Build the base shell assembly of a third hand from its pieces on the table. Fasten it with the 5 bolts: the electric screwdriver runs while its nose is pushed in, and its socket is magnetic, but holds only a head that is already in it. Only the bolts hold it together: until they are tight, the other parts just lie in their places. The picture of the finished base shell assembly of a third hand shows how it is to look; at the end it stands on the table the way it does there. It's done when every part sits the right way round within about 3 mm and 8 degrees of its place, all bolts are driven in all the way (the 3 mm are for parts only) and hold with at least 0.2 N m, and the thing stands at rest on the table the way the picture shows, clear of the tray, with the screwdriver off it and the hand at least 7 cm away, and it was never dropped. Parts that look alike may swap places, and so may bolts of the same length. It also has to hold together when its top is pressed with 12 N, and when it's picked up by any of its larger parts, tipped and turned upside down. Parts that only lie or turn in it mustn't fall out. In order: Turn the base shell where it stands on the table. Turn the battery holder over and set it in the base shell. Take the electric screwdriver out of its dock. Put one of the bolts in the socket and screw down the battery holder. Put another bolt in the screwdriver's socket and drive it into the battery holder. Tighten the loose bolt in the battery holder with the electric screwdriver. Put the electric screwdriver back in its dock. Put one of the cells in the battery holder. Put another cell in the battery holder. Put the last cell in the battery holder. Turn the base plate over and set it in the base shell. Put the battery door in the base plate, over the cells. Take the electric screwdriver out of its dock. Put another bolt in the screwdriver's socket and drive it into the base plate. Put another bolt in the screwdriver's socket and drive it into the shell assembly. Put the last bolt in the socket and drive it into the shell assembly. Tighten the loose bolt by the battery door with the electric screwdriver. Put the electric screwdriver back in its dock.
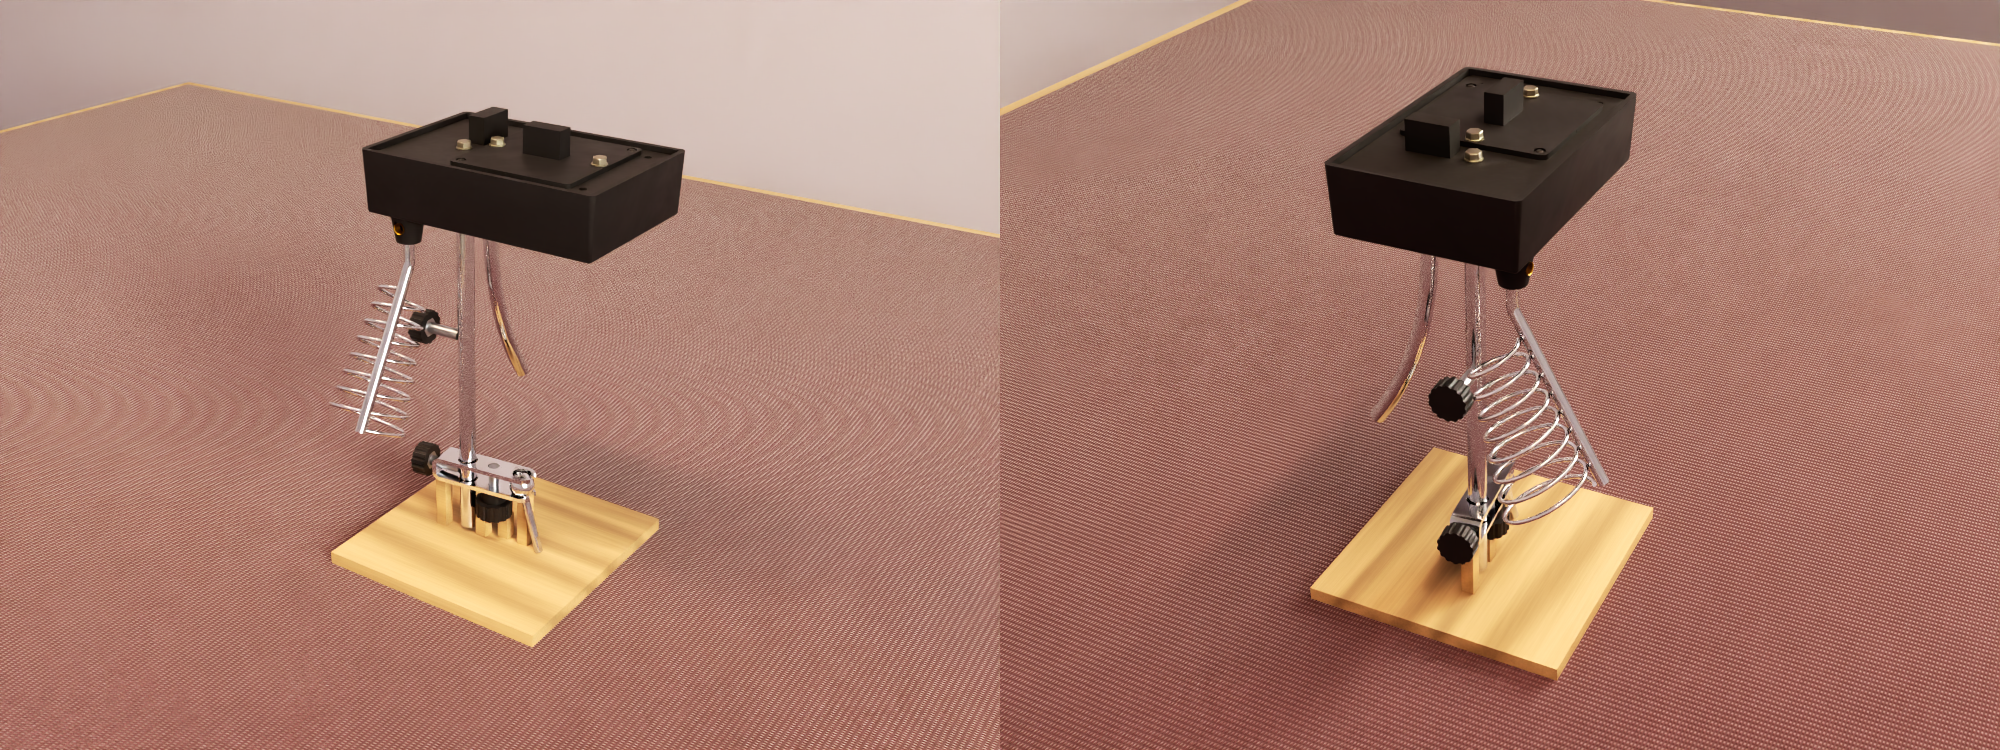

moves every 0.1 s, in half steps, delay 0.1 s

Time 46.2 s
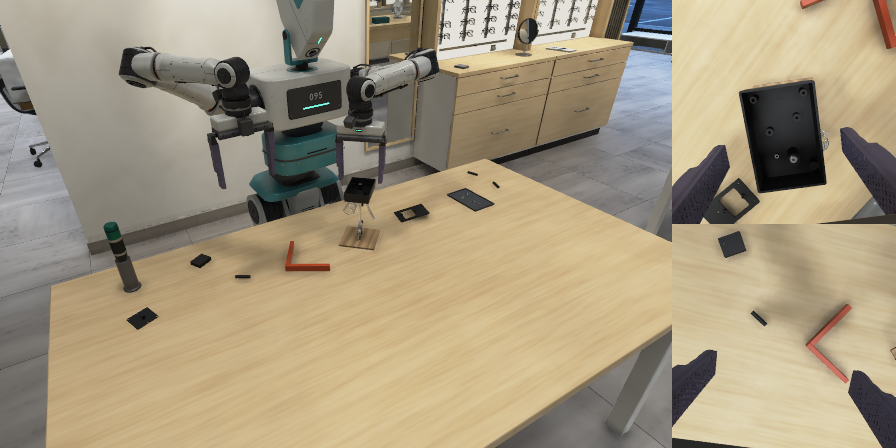C532 R441626506501600499583500556128e373560537 L514646542500600500403500525108e566576598

hold
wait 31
L498510499
L498524499
L499530497
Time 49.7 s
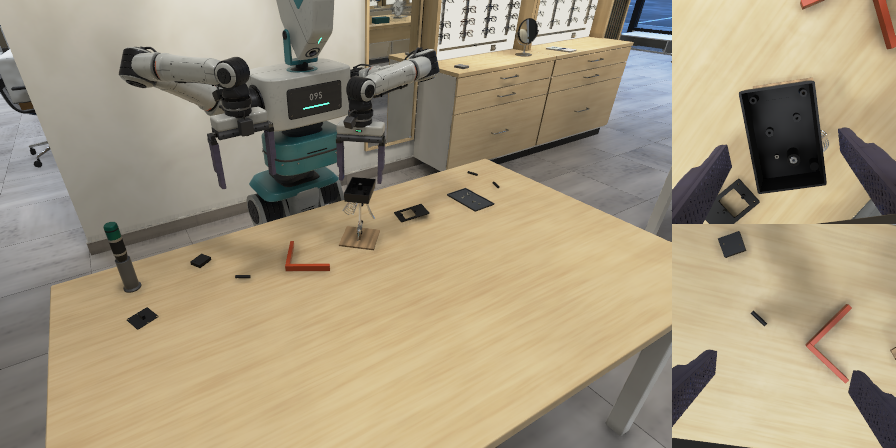C532 R441626506501600499583500556128e373560537 L514648542500600500403500525104e566577598

L499528497
L498528499
L500526500
L502516501
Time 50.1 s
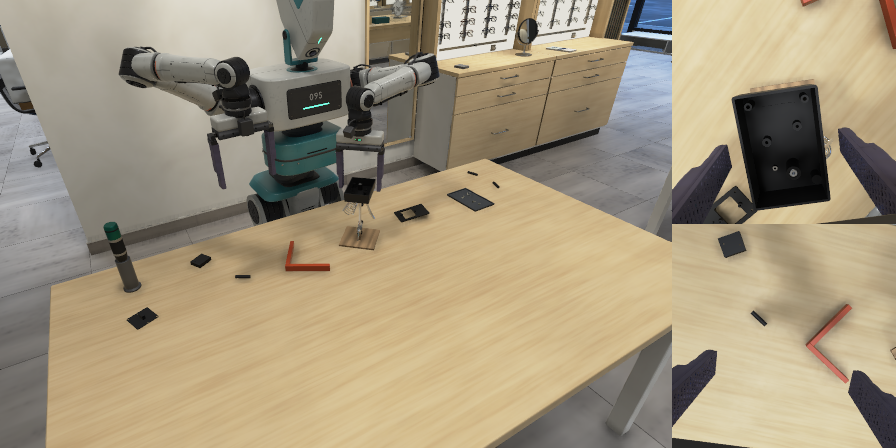C532 R441626506501600499583500556128e373560537 L514654542500600500403500525104e566580597

hold
L500500500
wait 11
L500500500500500500484
hold
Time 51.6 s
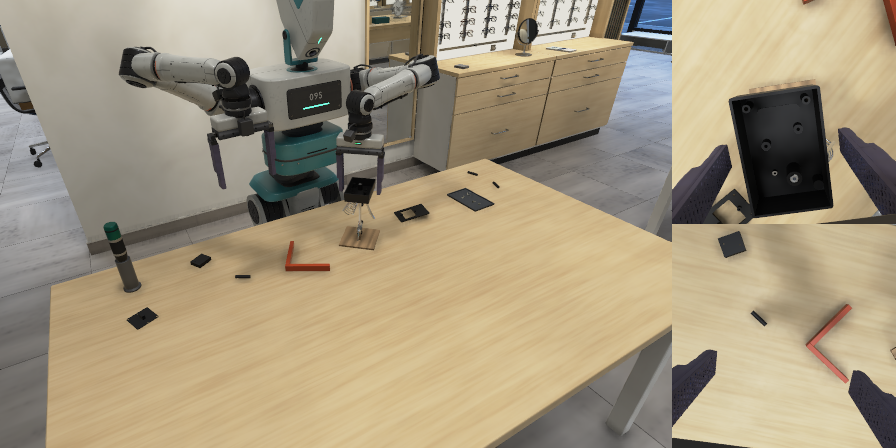C532 R441626506501600499583500556128e373560537 L514656542500600500403500525104e566581597

hold
hold
L500500500500500500492
hold
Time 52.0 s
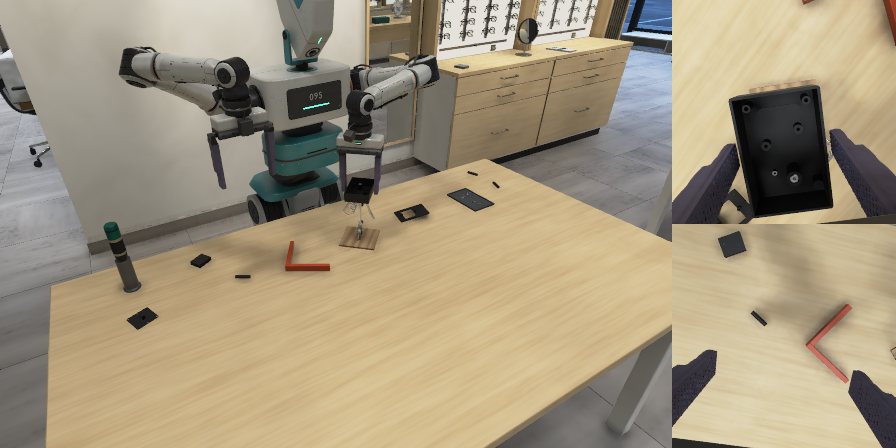C532 R441626506501600499583500556128e373560537 L514656542500600500403500525080e566581597

L500500500500500500496
hold
L500500500500500500460
L500500500500500500460
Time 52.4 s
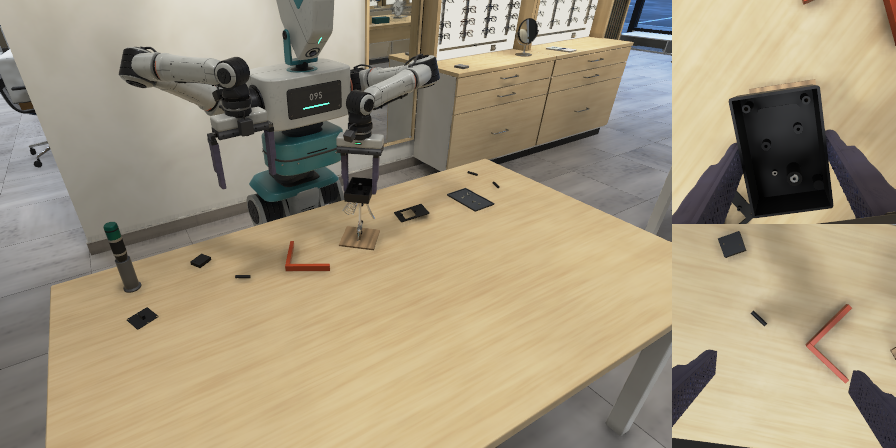C532 R441626506501600499583500556128e373560537 L514656542500600500403500525076e566581597

L500500500500500500490
L500500500500500500490
L500500500500500500490
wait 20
L500494500
L500484500500502500500
L500482500500514500500
L497488501500528500500
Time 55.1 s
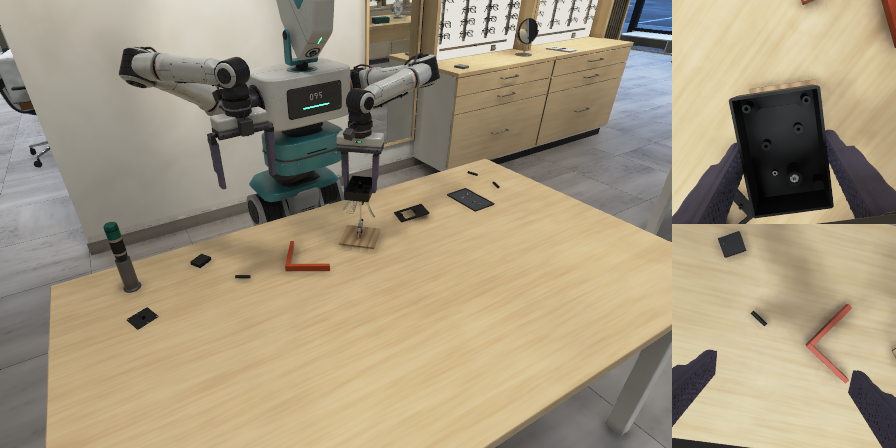C532 R441626506501600499583500556128e373560537 L514653542500600500404500529075e566580597

L497496501500546500500e498500499
L498500499500564500500
L500500500500570500500
L500500500500568500500
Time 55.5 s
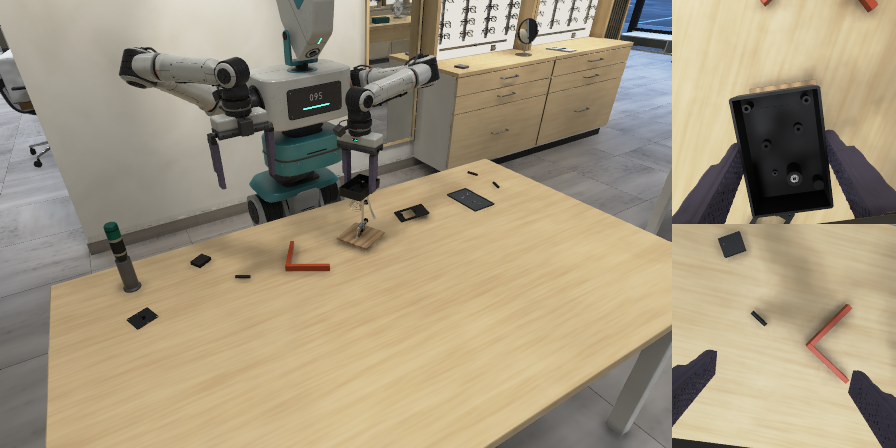C532 R441626506501600499583500556128e373561537 L514653542500600500422500562075e566581597

L500500500500556500500
L500500500502538501500
L500500500502520501500
L500500500500508500500
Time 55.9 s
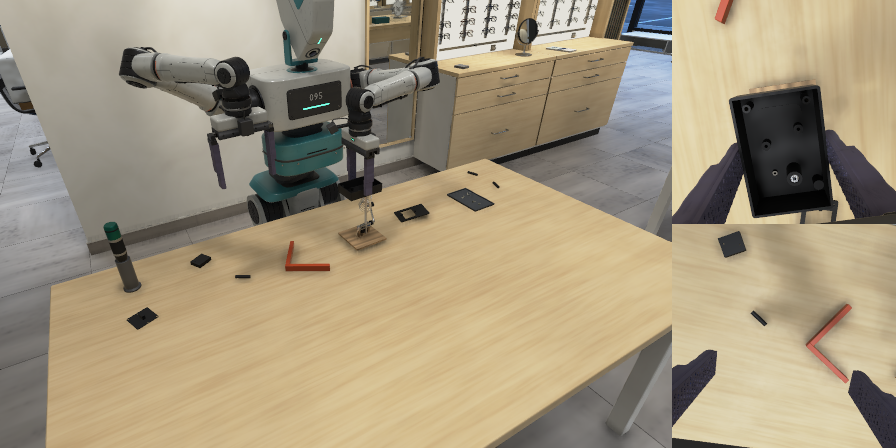C532 R441626506501600499583500556128e373561537 L514654543500600500450500587075e567583596

hold
hold
hold
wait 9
L500504500
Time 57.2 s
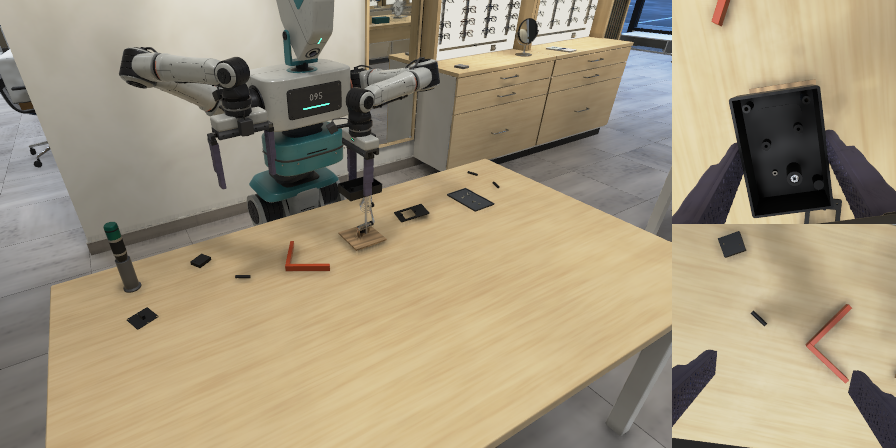C532 R441626506501600499583500556128e373561537 L514654543500600500451500587075e567583596

L499508502
L499510502
L500508500
hold
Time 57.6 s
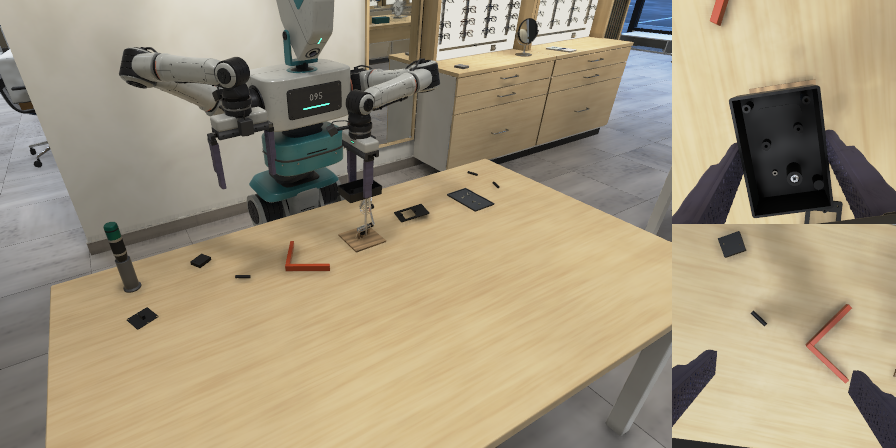C532 R441626506501600499583500556128e373561537 L514656543500600500451500587075e567584596

L500502500
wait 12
L500500500
L500500500500500500506
hold
L500500500500500500514
hold
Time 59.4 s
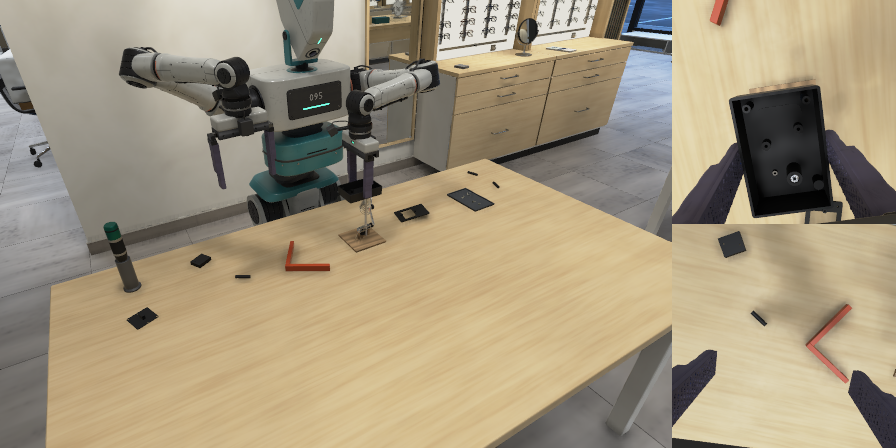C532 R441626506501600499583500556128e373561537 L514656543500600500451500587086e567584596

L500500500500500500488
hold
hold
hold
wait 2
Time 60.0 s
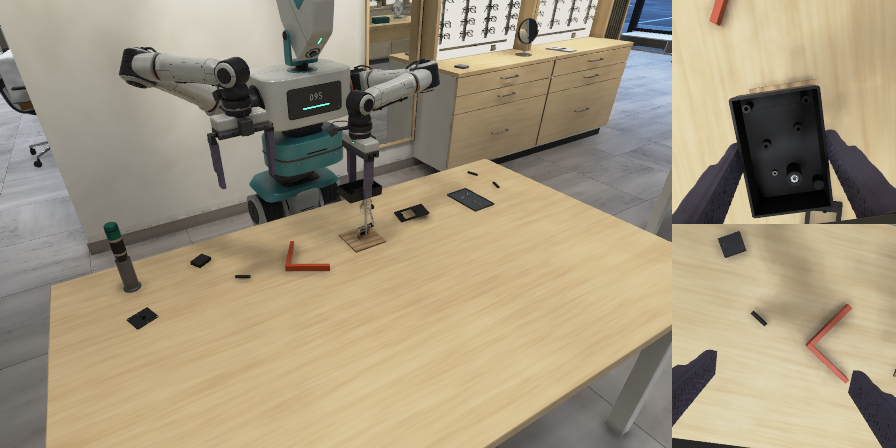C532 R441626506501600499583500556128e373561537 L514656543500600500451500587077e567584596

L500500500500500500513
hold
hold
hold
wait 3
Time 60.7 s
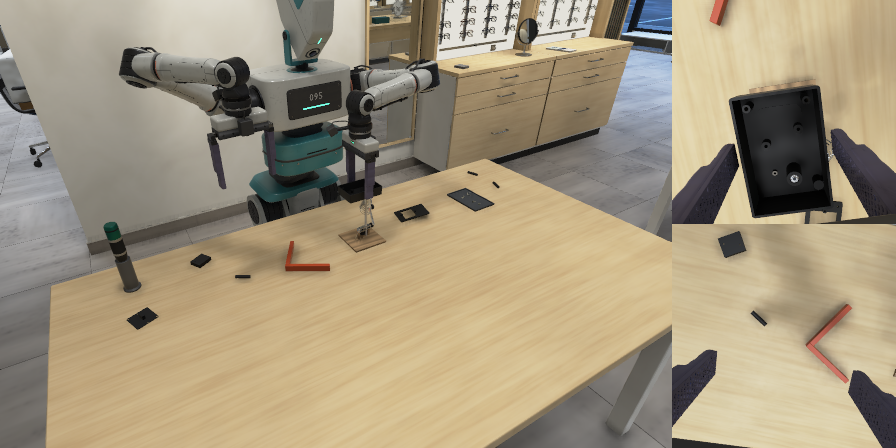C532 R441626506501600499583500556128e373561537 L514656543500600500451500587090e567584596

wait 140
R493508502500510500496 L500490500
R481520506500528500500 L497470501
R463536509500550500489 L501454504
R449552513500570500500 L510450509
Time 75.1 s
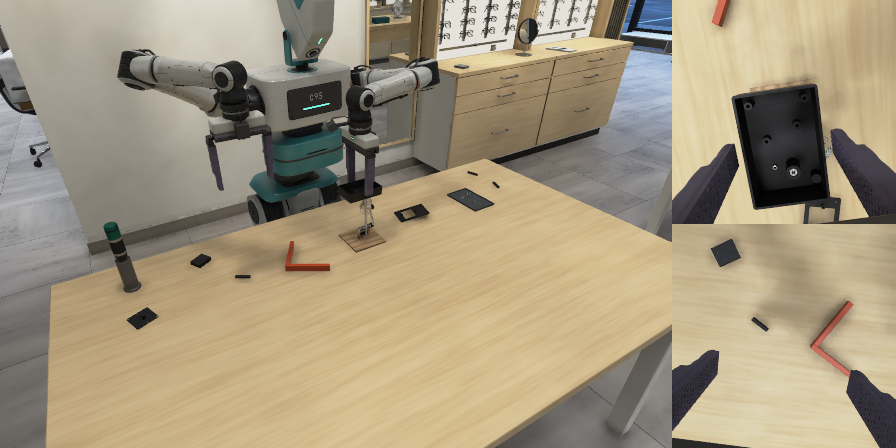C532 R437630507501600499593500537117e369564539 L514650543500600500451500587090e567582597

R444560515500578500492 L525462521499500504500
R445558513500574500500 L538482538496500507500
R447554514500570500492 L549496550496500507500e557500563
R453548514499564502500e462546525 L546500551498500508500
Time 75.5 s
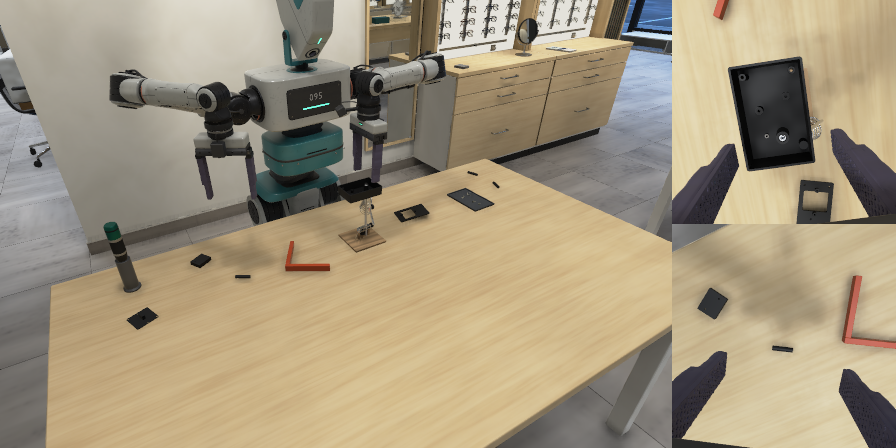C532 R427642509502600499599498488101e359575542 L520645549497600497451501587090e573580603

R456546513501560503500e481476546 L543500548498500506500
R454544512501560503493 L545502549498500506500
R449552513499568502500 L555500558498500508500
R444562515500580500492 L564498567497500509500
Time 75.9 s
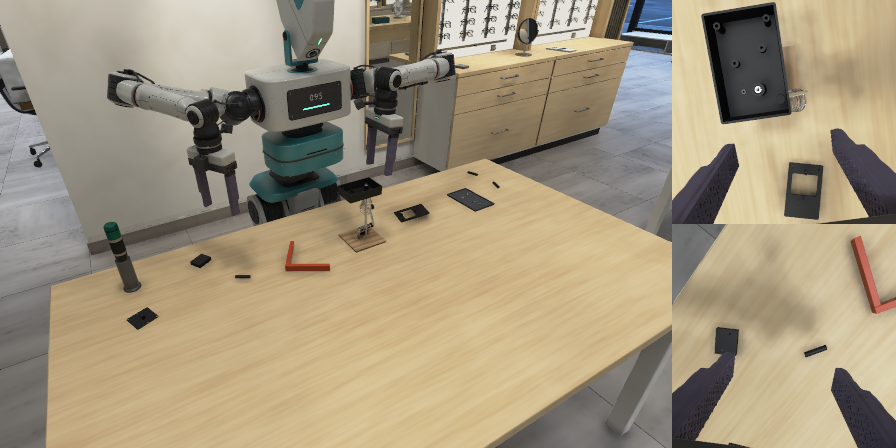C532 R417652511500600499582499443094e353577550 L531645560491599495451501587090e584582618

R441566519500588500500 L569498573494500511500e542522617
R441566520500590500492 L569498573494500511500
R439568518500590500500 L570498574497500509500
R439568514499590502493 L574500575497500509500
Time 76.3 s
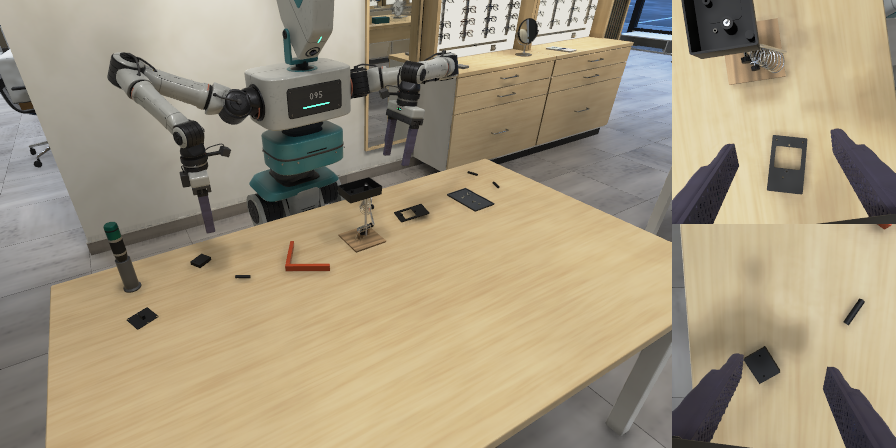C532 R404667514500600499529499404078e353567560 L546644576483598490451501587090e593588644

R441564512499586502500 L572500574496500511500
R447560514500582500497 L570498576497500509500
R456550511500566500500 L568496575495500509500
R468536508499546502500 L568496575495500509500
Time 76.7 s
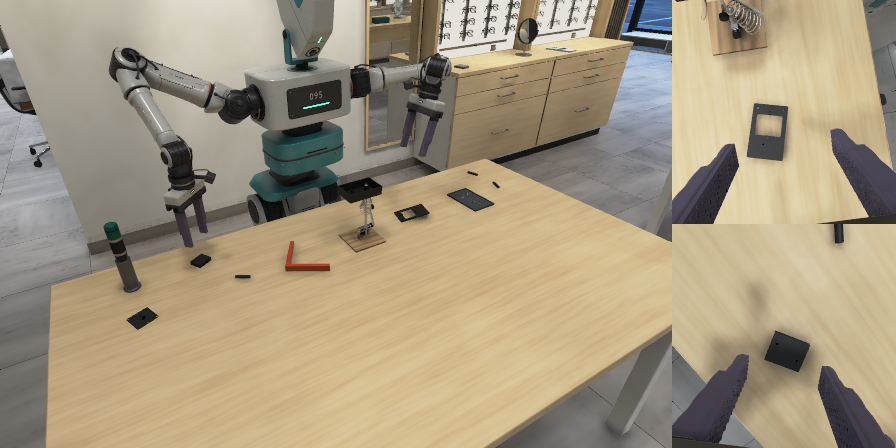C532 R391681516500600499466499406068e354564562 L562644593475596486451500587090e593595671

R484520505499526502500 L556498560498500508500
L537498542501500504500
R498502499 L519498519
L506500506500500500500
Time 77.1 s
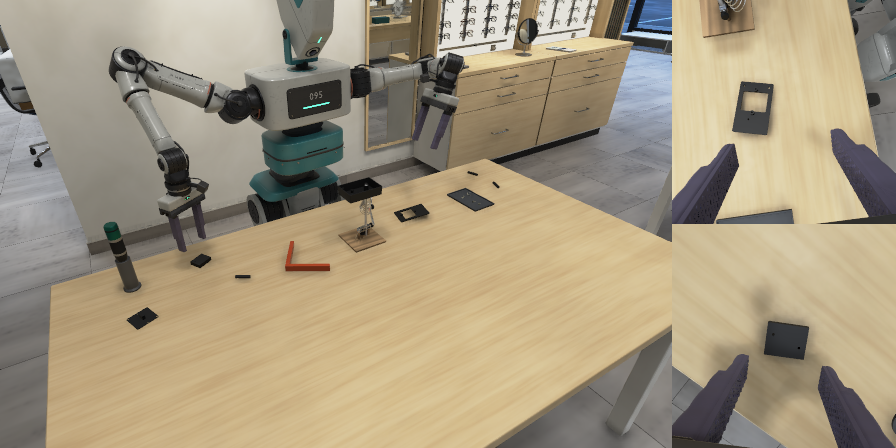C532 R388685517499600499451499413068e354564561 L572643605470594483451500587090e587599688

hold
hold
hold
hold
